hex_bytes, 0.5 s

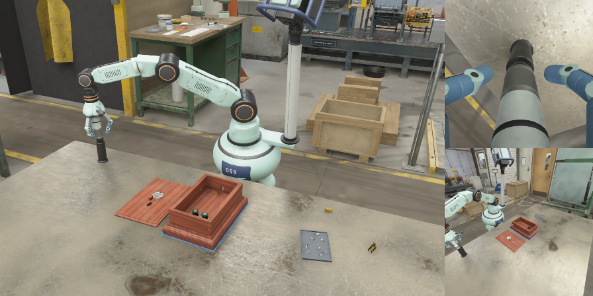R -550 761 1643, 6 100 0, -99 6 -12, 61, tips 0 -39 147, 34 19 147, -33 19 147. Base. Camera 907, 1 45 89, 100 -2 0

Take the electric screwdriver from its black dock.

7FE802886800800800909800800800800800800800800800800800800
